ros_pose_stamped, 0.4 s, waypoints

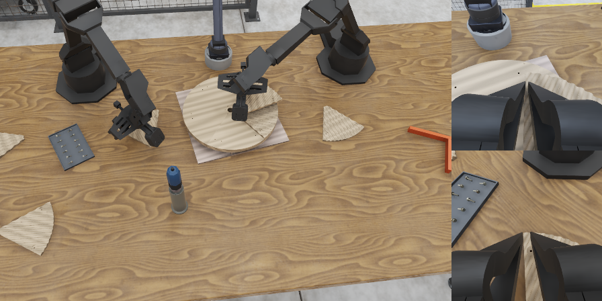R 289 -343 799, -39 -51 -76, -80 61 0, 9. L 193 60 842, -67 14 -73, 21 98 0, 3. Camera 1031 -111 1744, -54 8 -84, 11 99 2
right_pose: {position: {x: 0.2886, y: -0.3430, z: 0.7990}, orientation: {x: 0.416, y: -0.841, z: 0.153, w: 0.308}}
right_gripper: {position: 0.0092}
left_pose: {position: {x: 0.1932, y: 0.0598, z: 0.8425}, orientation: {x: -0.097, y: -0.924, z: -0.037, w: 0.367}}
left_gripper: {position: 0.0032}

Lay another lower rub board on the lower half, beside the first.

right_pose: {position: {x: 0.2886, y: -0.3430, z: 0.7991}, orientation: {x: 0.416, y: -0.842, z: 0.153, w: 0.307}}
left_pose: {position: {x: 0.1510, y: 0.0631, z: 0.8324}, orientation: {x: -0.192, y: -0.908, z: -0.077, w: 0.364}}
left_gripper: {position: 0.0000}
